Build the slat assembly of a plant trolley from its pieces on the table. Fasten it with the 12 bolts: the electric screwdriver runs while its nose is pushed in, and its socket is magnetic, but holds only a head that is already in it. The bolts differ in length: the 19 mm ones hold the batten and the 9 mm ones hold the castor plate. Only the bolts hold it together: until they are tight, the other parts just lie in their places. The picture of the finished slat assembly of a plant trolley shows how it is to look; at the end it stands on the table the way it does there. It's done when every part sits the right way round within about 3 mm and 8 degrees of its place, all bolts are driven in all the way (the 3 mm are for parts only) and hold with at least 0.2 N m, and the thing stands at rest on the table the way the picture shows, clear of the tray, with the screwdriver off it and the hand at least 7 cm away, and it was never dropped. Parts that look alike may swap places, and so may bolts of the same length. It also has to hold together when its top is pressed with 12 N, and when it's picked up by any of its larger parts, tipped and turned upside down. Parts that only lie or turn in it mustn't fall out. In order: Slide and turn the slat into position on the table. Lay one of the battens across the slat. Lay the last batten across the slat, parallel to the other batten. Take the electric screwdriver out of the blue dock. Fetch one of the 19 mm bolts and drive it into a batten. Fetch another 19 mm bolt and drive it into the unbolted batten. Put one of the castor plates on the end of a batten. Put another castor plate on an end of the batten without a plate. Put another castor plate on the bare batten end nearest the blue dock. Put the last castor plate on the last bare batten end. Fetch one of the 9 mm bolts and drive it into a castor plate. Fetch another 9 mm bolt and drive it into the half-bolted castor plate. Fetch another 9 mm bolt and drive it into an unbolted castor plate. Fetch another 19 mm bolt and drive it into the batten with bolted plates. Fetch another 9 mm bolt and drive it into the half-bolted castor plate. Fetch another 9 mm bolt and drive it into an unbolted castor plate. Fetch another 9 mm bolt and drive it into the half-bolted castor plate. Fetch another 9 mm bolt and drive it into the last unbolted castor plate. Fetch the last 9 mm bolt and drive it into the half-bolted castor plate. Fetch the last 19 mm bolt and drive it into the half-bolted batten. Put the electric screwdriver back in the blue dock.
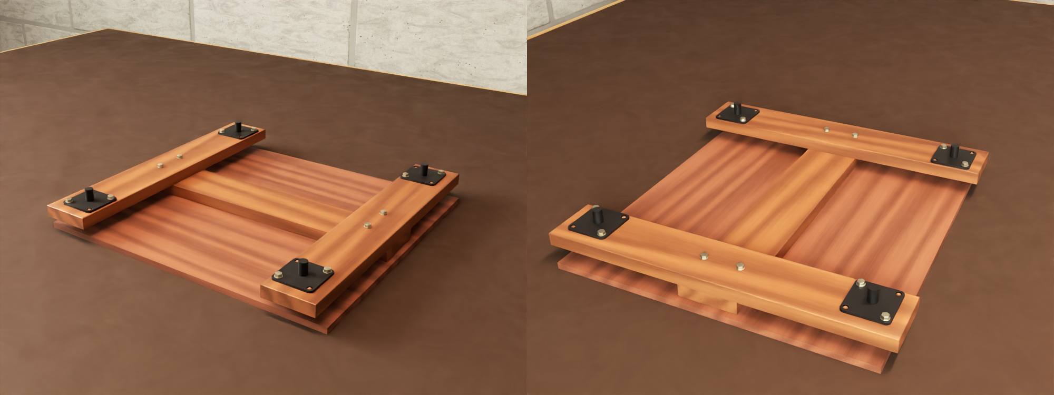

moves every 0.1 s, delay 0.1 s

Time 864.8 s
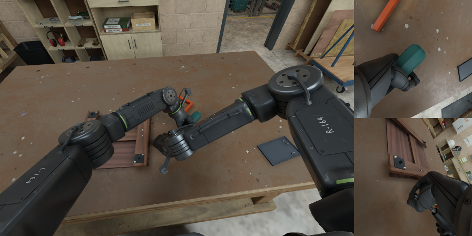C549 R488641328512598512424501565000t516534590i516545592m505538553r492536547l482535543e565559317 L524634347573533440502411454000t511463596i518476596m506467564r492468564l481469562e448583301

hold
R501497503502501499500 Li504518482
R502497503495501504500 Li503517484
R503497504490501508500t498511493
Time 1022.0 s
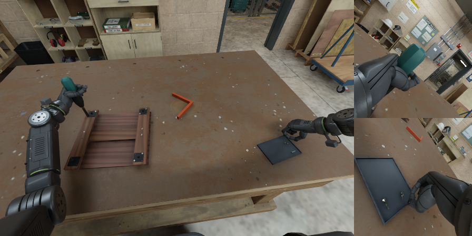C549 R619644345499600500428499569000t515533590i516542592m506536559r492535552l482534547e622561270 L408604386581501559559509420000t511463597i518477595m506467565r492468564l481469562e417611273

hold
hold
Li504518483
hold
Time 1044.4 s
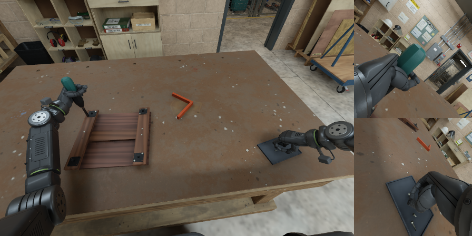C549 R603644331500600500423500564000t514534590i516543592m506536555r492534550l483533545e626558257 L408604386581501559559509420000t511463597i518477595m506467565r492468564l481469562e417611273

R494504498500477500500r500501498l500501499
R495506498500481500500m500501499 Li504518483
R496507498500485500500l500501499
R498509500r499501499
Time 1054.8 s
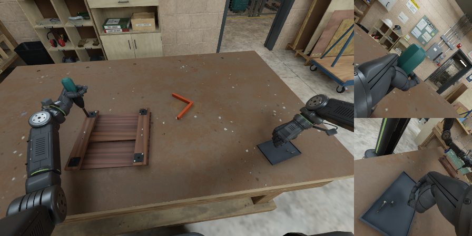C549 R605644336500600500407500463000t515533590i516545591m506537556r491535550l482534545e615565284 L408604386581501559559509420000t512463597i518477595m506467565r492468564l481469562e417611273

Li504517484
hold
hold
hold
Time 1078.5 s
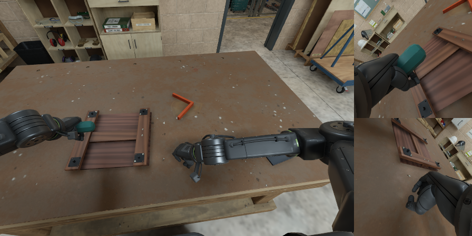C549 R505643318500600499423501563004t515528590i515551592m505536562r491534555l483533550e597580298 L417620333502600500504500400000t512463597i518477594m506467565r492468564l481469562e373559250

R471503516501482501500e472490523
R468502518501479501500
R468502519501480501500 Li503517485
R470502517501481500500
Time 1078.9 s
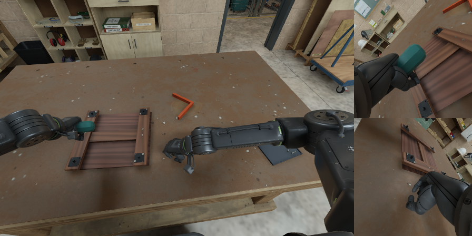C549 R496644323500600499412501547004t515528590i515551592m505536562r491534555l483533550e590578304 L417620333501600500504500400000t512463597i518477594m506467565r492468564l481469562e373559250

R476502514501485500500
R482501510501488501500 Li504519482
R489499506
hold
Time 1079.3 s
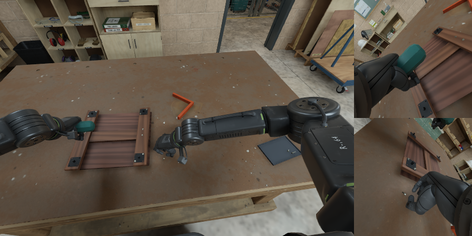C549 R489645328500600500405500531004t515528590i515551592m505536562r491534555l483533550e581574310 L417620333502600500504500400000t511462597i518476595m506467565r492468564l481469562e373559250

hold
hold
hold
hold
Li504518483
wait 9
Li503517484
hold
hold
hold
hold
Li504518484
hold
Li504518483
Li504520481
hold
hold
hold
hold
hold
Li504519482
hold
hold
hold
hold
hold
hold
hold
hold
Li504518483
R501501497500501500500
R502505494500504500500
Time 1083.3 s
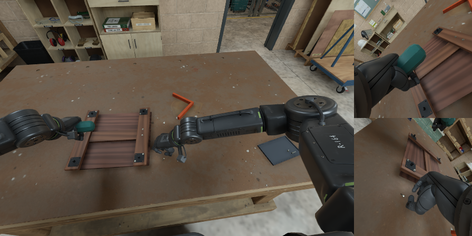C549 R488645328500600500405500530004t515528590i515551592m505536562r491534555l483533550e579573311 L417620333502600500504500400000t511463597i518477594m506467565r492468564l481469562e373559250

R502508491500507500500
R502512489500508500500
R502513490500508500500
R501513493
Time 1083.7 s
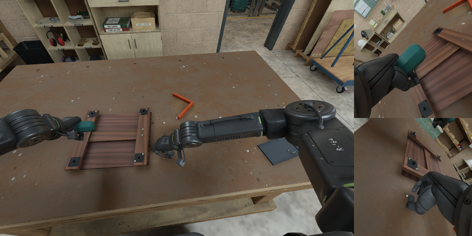C549 R488647326500600500406500535004t515528590i515551592m505536562r491534555l483533550e580577309 L417620333502600500504500400000t511463597i518477595m506467565r492468564l481469562e373559250

R501511496
R501507498
hold
hold
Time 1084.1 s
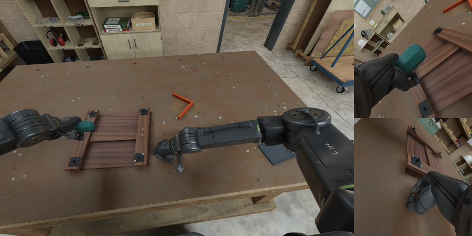C549 R488651325500600500408500539004t515528590i515551592m505536562r491534555l483533550e580581308 L417620333502600500504500400000t511463597i518477594m506467565r492468564l481469562e373559250

hold
Li503517484
hold
hold
Ri500501501 Li504518483
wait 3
R501500499
hold
Rt500503499i500498499
Rt501505498i501495498m500500497r500500497l500500498
Rt501506498
R501499499t500503499i500497499
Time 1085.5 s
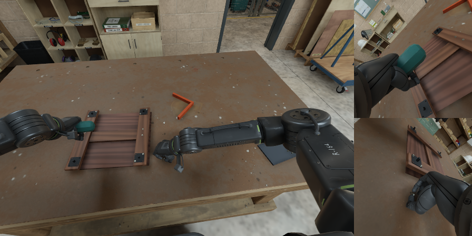C549 R488651325500600500408500539001t515530590i515550591m505536562r491534555l482533549e580581308 L417620333502600500504500400000t512463597i518477594m506467565r492468564l481469562e373559250

Rt500503499i500498499m500500497r500500498l501500498 Li504518484
Ri500498499r500500498
Rt500502499i500497499m500500497r500500498l501500498 Li504518483
R501500499t500502500i500497500m500500497r500500498l500500498 Li504520480
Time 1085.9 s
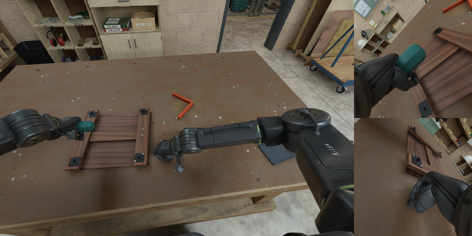C549 R488651325500600500408500539000t515534588i516546589m505536557r492534552l483533547e580581308 L417620333502600500504500400000t511462597i518476596m506467565r492468564l481469562e373559250

Rr500500498
R501501499t500503499m500500498r500500498l500500498 Li504519482
R501501499t500502499m500501498r500501498l500501499
Rt500501500i500499500m500501499
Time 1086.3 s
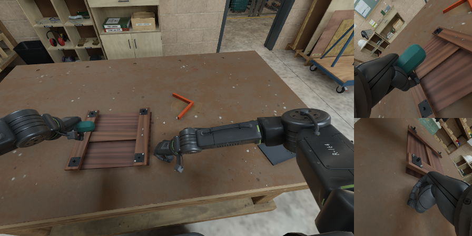C549 R488651325500600500408500539000t515534589i516545590m505536555r492534550l482533545e580581308 L417620333502600500504500400000t511463597i518477595m506467565r492468564l481469562e373559250

Rm500501501r500501500 L501498499
Rm500500503r500501501l500501501
Rt500502499i500498499m500500502
R501500499
hold
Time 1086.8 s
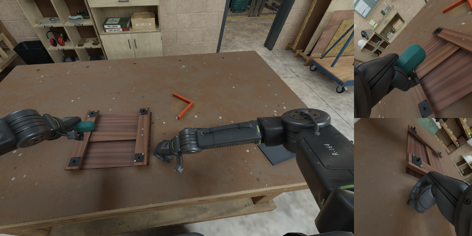C549 R488651325500600500408500539000t515534589i516545590m505537556r492535549l482534545e580581308 L417620333502600500504500400000t511463597i518477595m506467565r492468564l481469562e373559250

Rt500503499
Ri501497499m500500499r500500499l500500499 Li504518483
Rt500504499m500500498r500500498
Rl500500498
Ri500496498r500501498
Rm500501499l500501499
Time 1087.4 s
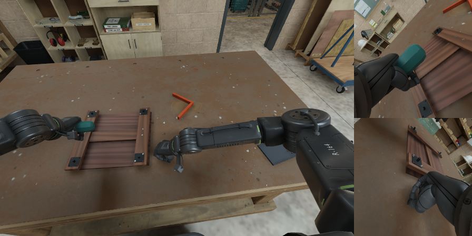C549 R488651325500600500408500539000t515534589i516545590m505537554r492535548l482534544e580581308 L417620333502600500504500400000t511463597i518477595m506467565r492468564l481469562e373559250

hold
Re508547471
Rt501503499i501497499
R503499499
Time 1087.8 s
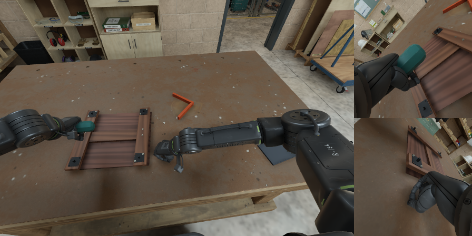C549 R487651325500600500408500539000t515534589i516545591m505538553r492536547l482535543e580583307 L417620333502600500504500400000t511463597i518477595m506467565r492468564l481469562e373559250

R504497500t500502499m500499500
R502494500i500498499m500499501r500500501l500499501
R501491500
R501488500t500501499m500500502r500499501
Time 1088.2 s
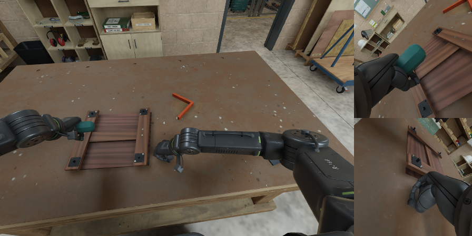C549 R488651325500600500408500539000t515534590i516545591m505538553r492536547l482535543e582593301 L417620333502600500504500400000t512463597i518477594m506467565r492468564l481469562e373559250

R501486499r500499501l501500501 Li503517484
R501485499t500502499
R501486499r500500501
Rm500500501l500500501 Li504518483
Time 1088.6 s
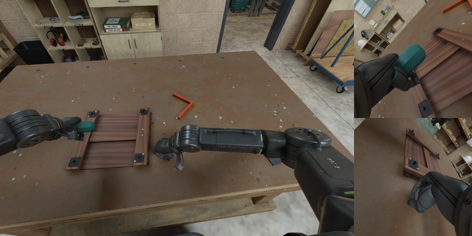C549 R488647325500600500408500539000t515534590i516545591m505537555r492535549l482535544e582591301 L417620333502600500504500400000t511463597i518477594m506467565r492468564l481469562e373559250

R501495499
hold
hold
hold
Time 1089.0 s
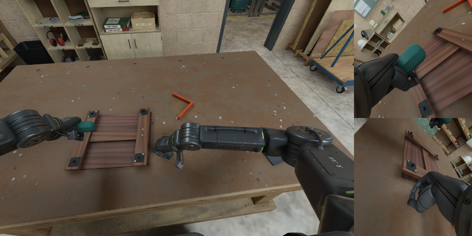C549 R488645325500600500408500539000t515534590i516545591m505537556r492535550l482535545e583590302 L417620333502600500504500400000t512463597i518477594m506467565r492468564l481469562e373559250

hold
hold
Rr500500501
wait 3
Li503517484
R501499499
Rt501502500
Li504518483
hold
Rt500502499
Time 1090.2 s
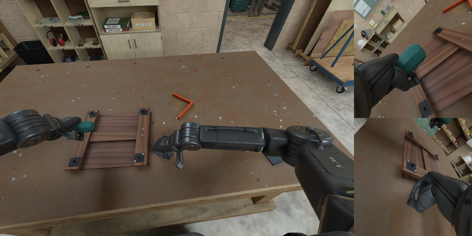C549 R488645325500600500408500539000t515534590i516545591m505537556r492535550l482535545e583590302 L417620333502600500504500400000t511463597i518477595m506467565r492468564l481469562e373559250

Ri500497499
hold
hold
hold
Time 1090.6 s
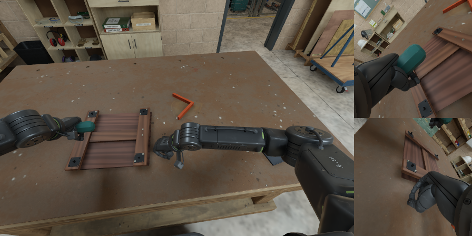C549 R488645325500600500408500539000t515534590i516545591m505537556r492535550l482535545e583590302 L417620333502600500504500400000t511463597i518477595m506467565r492468564l481469562e373559250

hold
hold
hold
Li503518484
hold
Li504518483
Li504520480
hold
Li504519482
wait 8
R502498499
R506493497500503500500 Li504518483
R511487495500505500500
R522485491500510500500
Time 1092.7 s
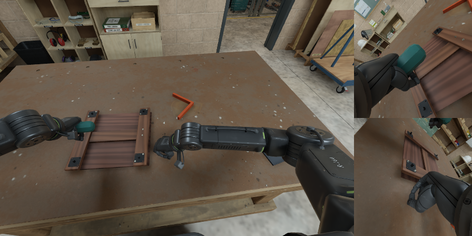C549 R489644324500600500409500541000t515534590i516545591m505537556r492535550l482535545e583590302 L417620333502600500504500400000t511463597i518477595m506467565r492468564l481469562e373559250

R532486488500515500500l500499500
R538492485500518500500
R540497485500519500500
R535502487500516500500
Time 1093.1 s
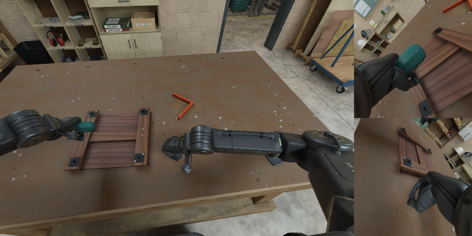C549 R498640321500600500416500554000t515534590i516545591m505537556r492535550l482534545e590590298 L417620333502600500504500400000t511463597i518477595m506467565r492468564l481469562e373559250

R527504489500512499500
R517503493500508499500
R509502496
hold
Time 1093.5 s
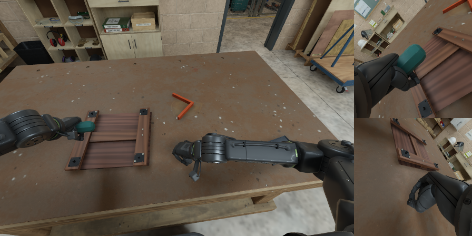C549 R506641318500600500424500565000t515534590i516545591m505537556r492535550l482534545e598590291 L417620333502600500504500400000t512463597i518477594m506467565r492468564l481469562e373559250

hold
Li503517484
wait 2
Li504518483
L505498499499500499500
L513497501497499498500
L527497502493497495500
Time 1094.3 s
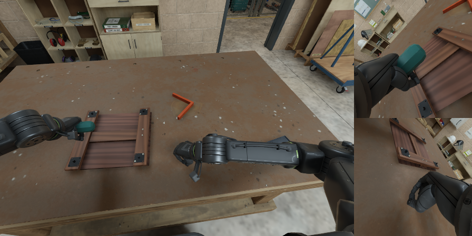C549 R506641318501600499424501565000t515534590i516545591m505537556r492535550l482534545e598591291 L418620333502600500504500400000t511463597i518477595m506467565r492468564l481469562e373559250

L542496505489495492500
L556496506486494490500e518501546
L565496507484493488500
L570497507482492488500
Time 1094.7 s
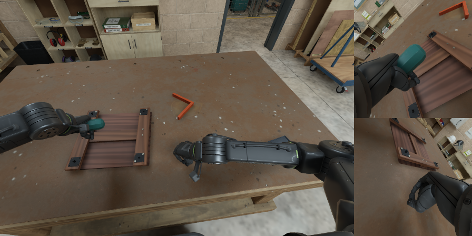C549 R506642318501600500424501565000t515534590i516545591m505537556r492535550l482534545e598591291 L428620334510599490508490401000t512463597i518477595m506467565r492468564l481469562e376560259

L572499507482492487500e533504556
L572499508481492487500
L571501508481492486500
L570502509481491486500
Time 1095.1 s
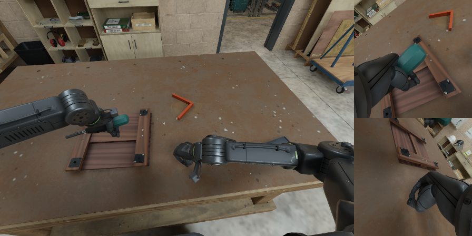C549 R506642318501600500424501565000t515534590i516545591m505537556r492535550l482534545e598591291 L451621336525593472513469406000t512463597i518477594m506467565r492468564l481469562e386562276

L569505510481491486500i503517484
L569508511481491486500e547516538
L569509512482491486500
L569511512482491486500i504518483
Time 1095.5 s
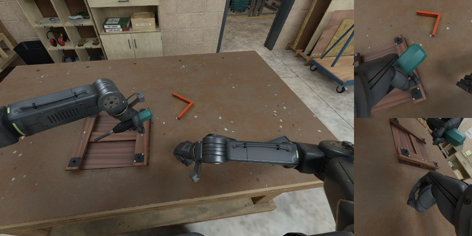C549 R506641318501600500424501565000t515534590i516545591m505537556r492535550l482534545e598591291 L473621338541580457515447417000t512463597i518477594m506467565r492468564l481469562e399566289

L568513512482491486500
L567516512482491485500e558524522
L566519512481490485500
L564521512482490486500
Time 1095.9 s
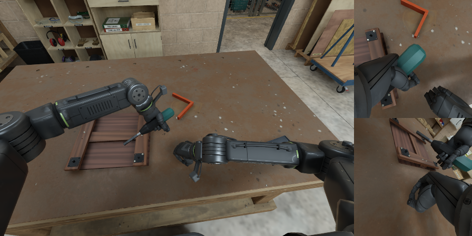C549 R506641318501600500424501565000t515534590i516545591m505537556r492535550l482534545e598590291 L495625341557562446513428432000t511462597i518477595m506467565r492468564l481469562e416572298

L561523512483491487500
L553520511485492489500
L541516508489493491500
L527511505493495494500
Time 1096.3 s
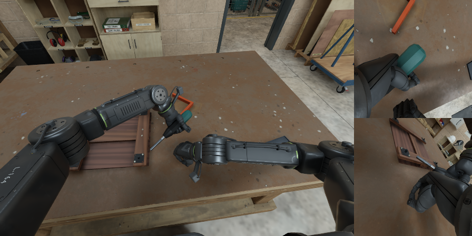C549 R506642318501600499424501565000t515534590i516545591m505537556r492535550l482534545e598591290 L515632345570540441506414449000t512462597i518477595m506467565r492468564l481469562e437581301

hold
Ri501497498 Li504518484
hold
L499499499501499501500i504518483
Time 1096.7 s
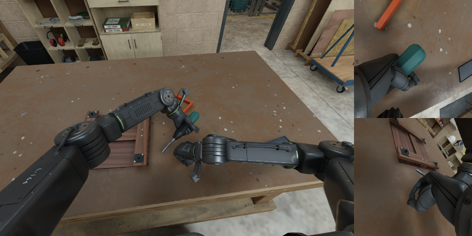C549 R506642318501600499424501565000t515534590i516545591m505537556r492535550l482534545e597591290 L522634347574532441503411455000t512463597i518477595m506467565r492468564l481469562e446583301

Li504520480
hold
Li504519482
hold
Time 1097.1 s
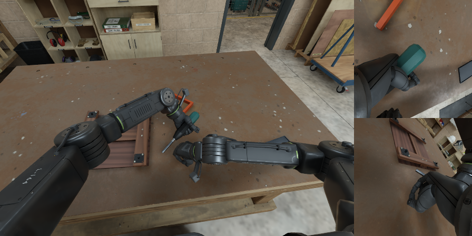C549 R506642318501600499424501565000t515534590i516545591m505537556r492535550l482534545e598591290 L523635347575533442504411455000t511462597i518477595m506467565r492468564l481469562e446584301

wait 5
R498498498
R491494498
R481489498
R469484499 Li504518483
R460481501499500500500e464504525
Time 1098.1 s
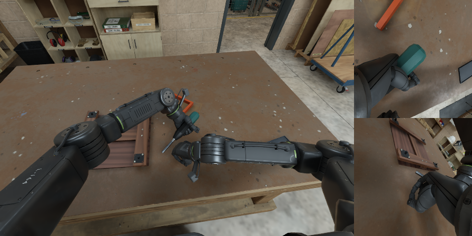C549 R504640318500600500424501565000t515534590i516545591m505537556r492535550l482534545e596591292 L523635347575533442504411455000t511463597i518477594m506467565r492468564l481469562e445584301

R455483507
R453488513
R453494519
R455497522
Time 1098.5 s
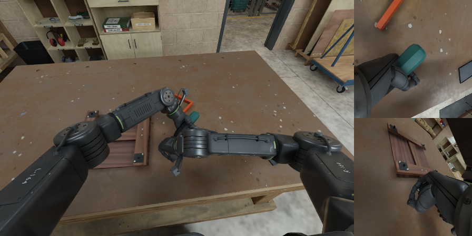C549 R491635320501600498424502565000t515534590i516545591m505537556r492535550l482534545e584592299 L523634347575533442504411455000t511462597i518477595m506467565r492468564l481469562e445583301

R462499520
R471499516
R483499510
hold
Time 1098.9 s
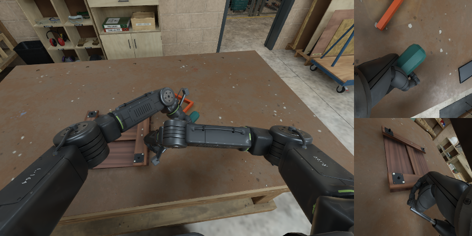C549 R479635326501600498424502565000t515534590i516545591m505537556r492535550l482534545e571593304 L523634347575533442504411455000t511463597i518477594m506467565r492468564l481469562e446583301

hold
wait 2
Li503517484
hold
Ri500498498
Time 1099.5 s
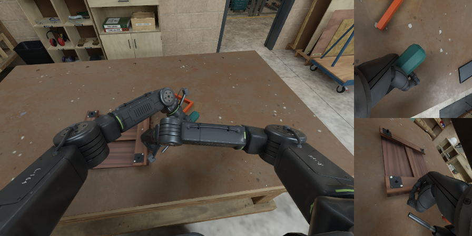C549 R477635328500600498424501565000t515534590i516545591m505537556r492535550l482534545e569593305 L523634347575533442504411455000t512463597i518477594m506467565r492468564l481469562e445583301

Li504518483
hold
hold
hold
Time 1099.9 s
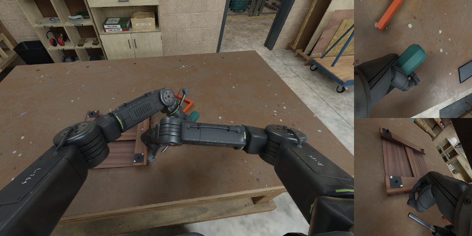C549 R477635328500600498424501565000t515534590i516545591m505537556r492535550l482534545e569593305 L523634347575533442504411455000t511462597i518477595m506467565r492468564l481469562e445583301

R502502497
R506507495
R512512491
R518517488
R520518489501499500500
